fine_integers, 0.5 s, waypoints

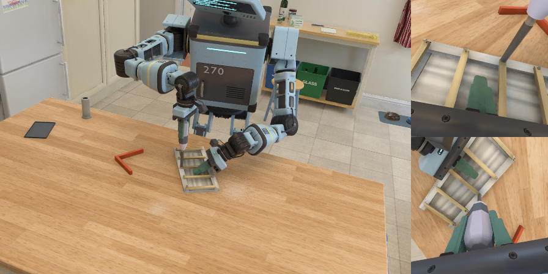R 506 -109 940, 0 0 -100, 96 -29 0, 33. L 521 -45 779, 27 -74 -61, -94 -34 0, 0. Base. Camera 1815 101 1665, -87 -8 -48, -14 99 8
50566,-10889,94036,25169,18756,2,3309,52142,-4472,77947,19968,-14014,9851,0,0,0,0

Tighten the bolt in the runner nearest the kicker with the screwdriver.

50570,-10892,93743,25210,18787,-17,33,52089,-4380,77459,20046,-14054,9710,0,-6,-10,1
